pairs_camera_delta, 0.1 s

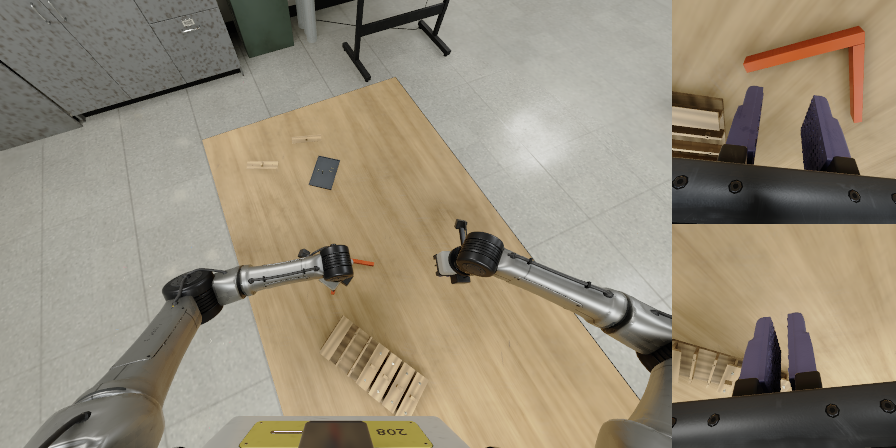R 301 126 663, 0 36 93, 100 0 0, 10. L 0 158 731, -1 37 93, 59 -75 31, 34. Base. Head 0 69. Camera 1612, 0 -37 -93

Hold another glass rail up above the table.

R: position x=+1 y=+0 z=+0 rotation rx=+0.0 ry=+0.1 rz=+0.0 | L: position x=+1 y=+0 z=+0 rotation rx=+0.0 ry=+0.0 rz=-0.1 | base forward=+57 left=+26 turn_left=-0.1
